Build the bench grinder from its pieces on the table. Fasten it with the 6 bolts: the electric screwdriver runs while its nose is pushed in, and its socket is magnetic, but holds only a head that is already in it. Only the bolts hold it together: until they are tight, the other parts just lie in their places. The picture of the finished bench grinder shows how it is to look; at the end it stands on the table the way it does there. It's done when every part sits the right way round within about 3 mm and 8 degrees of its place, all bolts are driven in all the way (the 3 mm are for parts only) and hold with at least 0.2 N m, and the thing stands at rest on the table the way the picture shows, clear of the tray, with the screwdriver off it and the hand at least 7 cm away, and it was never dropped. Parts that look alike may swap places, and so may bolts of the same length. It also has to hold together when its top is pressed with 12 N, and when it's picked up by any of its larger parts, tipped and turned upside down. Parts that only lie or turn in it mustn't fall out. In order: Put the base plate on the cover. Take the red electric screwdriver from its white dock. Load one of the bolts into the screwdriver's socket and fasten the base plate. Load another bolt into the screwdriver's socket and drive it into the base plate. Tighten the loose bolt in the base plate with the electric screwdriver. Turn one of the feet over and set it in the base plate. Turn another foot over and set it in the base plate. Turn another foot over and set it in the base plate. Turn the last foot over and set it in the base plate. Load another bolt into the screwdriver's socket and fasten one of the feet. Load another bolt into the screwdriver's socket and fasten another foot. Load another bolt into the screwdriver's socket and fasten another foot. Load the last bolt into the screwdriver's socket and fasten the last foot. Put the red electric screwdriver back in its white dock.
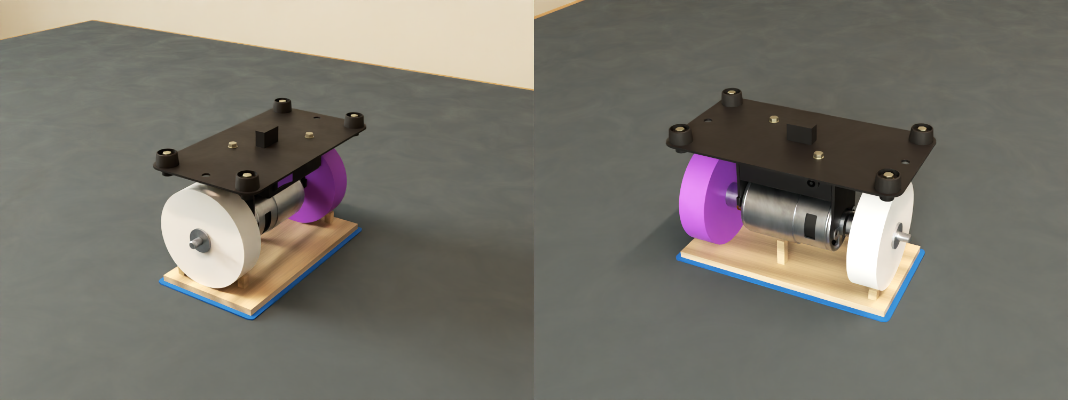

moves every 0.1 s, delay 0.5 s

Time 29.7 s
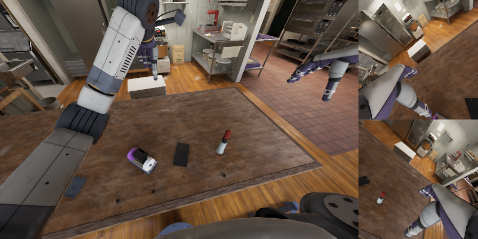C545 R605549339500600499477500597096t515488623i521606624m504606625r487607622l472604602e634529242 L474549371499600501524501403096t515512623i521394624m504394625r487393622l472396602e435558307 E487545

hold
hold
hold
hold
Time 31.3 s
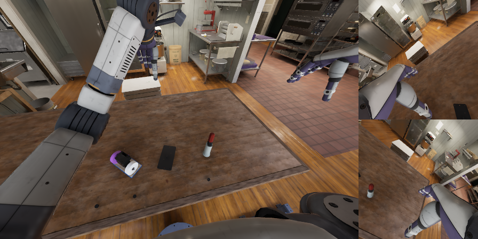C544 R605549339500600500477500597096t515488623i521606624m504606625r487607622l472604602e635529242 L474549371500600501524501403096t515512623i521394624m504394625r487393622l472396602e436558307 E487545

E545525
hold
hold
hold
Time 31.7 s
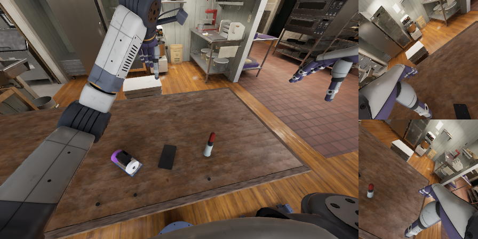C545 R607549337500600500479500598096t515488623i521606624m504606625r487607622l472604602e635528239 L477548372500600501521501402096t515512623i521394624m504394625r487393622l472396602e437558309 E488545

hold
hold
hold
hold
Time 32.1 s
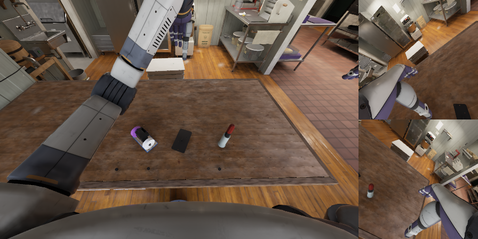C552 R626547314500600500499500600096t515488623i521606624m504606625r487607622l472604602e634526214 L506546375500600501501501400096t515512623i521394624m504394625r487393622l472396602e454555321 E500552

Li499500500m500505500r500501500
Li497500500m500529496r500518501l500505503
Li495500500m501554477r501547490l503533506
Li495500500m502554460r502563461l507560489
Lm502533455r502546449l507559460
Lm501511470r501520456l502531454
Ll501507471
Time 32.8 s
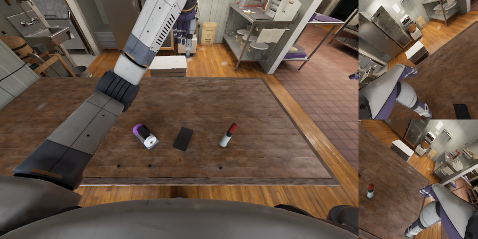C552 R627547314500600500500500600096t515488623i521606624m504606625r487607622l472604602e634526213 L507546375500600501501501400096t515512623i520394624m504402625r487397622l472396603e455555321 E500552

Lr501500494l501498488
Lr501500498
hold
L500502499500502500500t500495502i500506502
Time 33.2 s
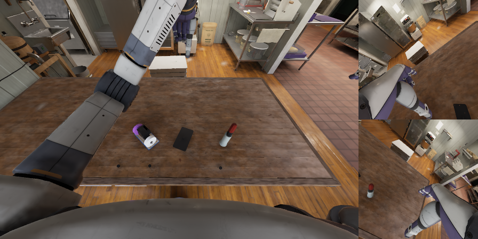C552 R627547314500600500500500600096t515488623i521606624m504606625r487607622l472604602e634526213 L507546375500600501501501400072t515512623i515395624m506456582r489459579l478461581e455555321 E500552

L500508498500505500500e490504501
L501518496500511500500t500489501i500509501e479510501
L501531492500518500500t500494500e469517501
L501540489500525500500t500489500i500511500e461523499
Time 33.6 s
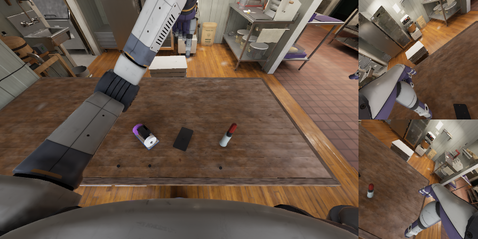C552 R627547314500600500500500600096t515488623i521606624m504606625r487607622l472604602e634526213 L507546375500600501501501400072t515512623i515395624m506456575r490460567l479461561e455555321 E500552

L501547488500530500500t500492500i500507500e454522497
L501547488500531499500t500492501i500508501m500500499r500500499l500500499e451516495
L501550487499532499500t501482500i501518500m500500497r500500497l500500497e454516492
L500551486499532499500t500479499i501521499
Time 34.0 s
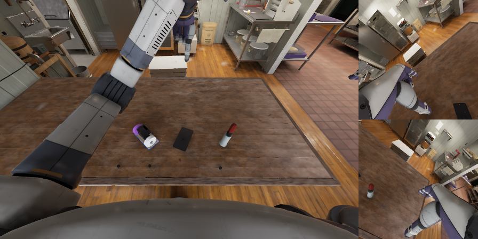C552 R627547314499600500500500600096t515488623i521606624m504606625r487607622l472604602e634526213 L507552373499600501488501401057t515503625i515404626m506456575r490460567l479461560e448559322 E500552

L500552487499532499500t501471495i502528495m500500497r500500497l501500497
L500553487499531499500t501475494i502524494m501500497r500500497l501499497
L501554487500531500500t502474492i503524492m501500497r500500497
L501554487500531500500t501486496i501512496m500500497r500500497l500500498
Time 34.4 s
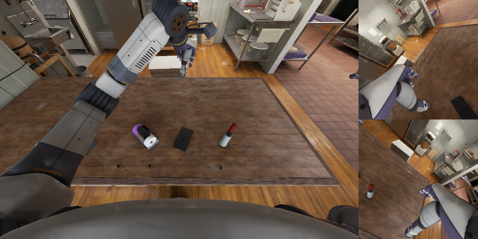C552 R627546314499600500500500600096t515488623i521606624m504606625r487607622l472604602e634526213 L508570369499600502450501413041t516492625i515416626m506456574r490460566l479461559e431565320 E500552

L501555487500532500500t501487495i501512495m500500497r500500497l500500498
L500556487500532499500t501487495m500500497l500500498
L501556486500531499500t501489496i502511496m500500497r499499497l500499498
L501556486500531500500t501492498i501508498m500500497l500499498
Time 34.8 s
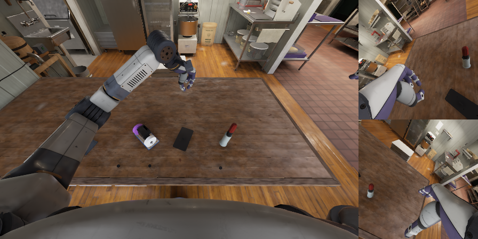C552 R627547314500600500500500600096t515488623i521606624m504606625r487607622l472604602e634526213 L508588364500600501422500437000t516463620i518445621m506456570r491460562l479460556e424575316 E500552

L500556487500531500500t499512504i498489504m500500505r500500505l500501504
L499555488500530500500
L500553488500529500500
L501548488500526500500l500500502
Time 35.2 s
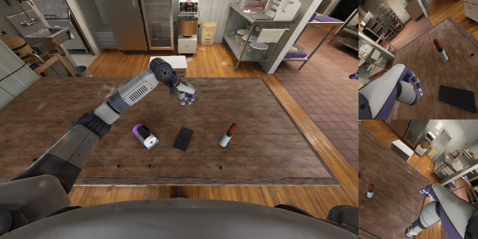C552 R627547314500600500500500600096t515488623i521606624m504606625r487607622l472604602e634526213 L508612358500600501402500479000t516458620i517448621m507456566r490460559l479460553e422588310 E500552

L501536491500520500500i500498501m500500502r500500502l500500502
L500522494500512500500
L501510497500506500500m499500502r500500502l500500502
Lm499500502
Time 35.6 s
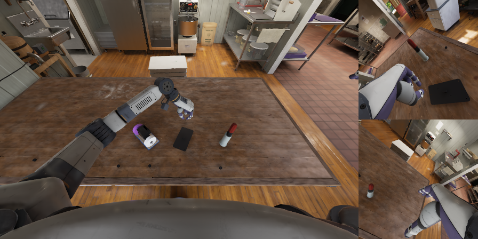C552 R627547314500600500500500600096t515488623i521606624m504606625r487607622l472604602e634526213 L508631354499600501401499514004t515467623i516439625m507456570r490460563l479461556e424594308 E500552

hold
Lm500500501
hold
hold
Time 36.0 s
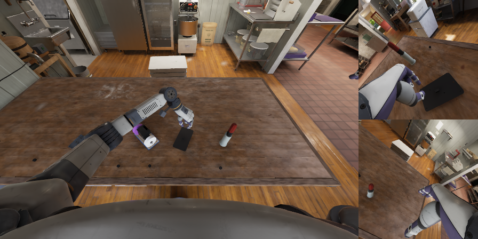C552 R627547314500600500500500600096t515488623i521606624m504606625r487607622l472604602e634526213 L508643351499600500407499538008t515470624i515436626m507456572r490460565l479461558e430597307 E500552

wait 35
L499502500
L499505499
L498511498
L498518497
L498524495
L499528494e499508493
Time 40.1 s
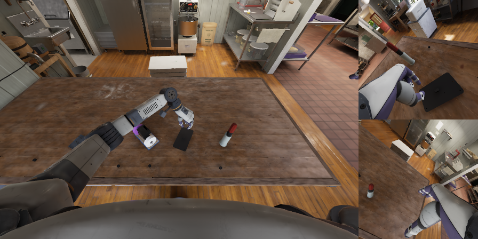C552 R627547314500600500500500600096t515488623i521606624m504606625r487607622l472604602e634526213 L508644351499600501408499538009t515470624i516436626m506456574r490460566l479461559e430597307 E500552

L499528494
L497527495
L498522496
L498516497
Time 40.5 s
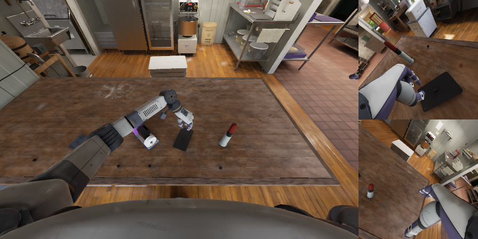C552 R627547314500600500500500600096t515488623i521606624m504606625r487607622l472604602e634526213 L508647350499600501408499538009t515470624i516436626m506456574r490460566l479461559e430599306 E500552

L500508498
hold
hold
L500500500
